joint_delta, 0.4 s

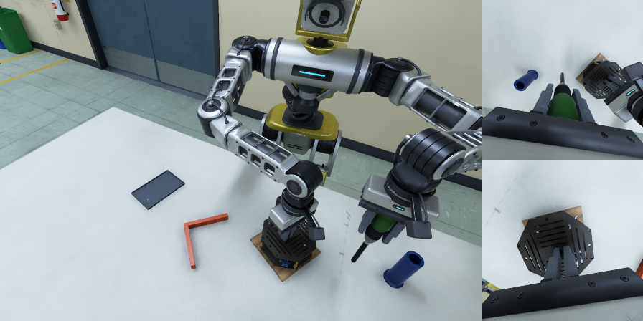R joints 77 1 -83 67 -105 91 12, 481 43 79, 0 0 -100, 80 -60 0, 7. L joints 88 40 -74 87 -93 104 37, 501 208 213, 2 0 -100, -17 -99 0, 36. Torso joints 359. Base. Camera 856 24 658, -70 -21 -68, -32 95 4

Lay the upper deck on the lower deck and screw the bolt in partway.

R496500497499497495499493 L501500500500500501500490 B500500500
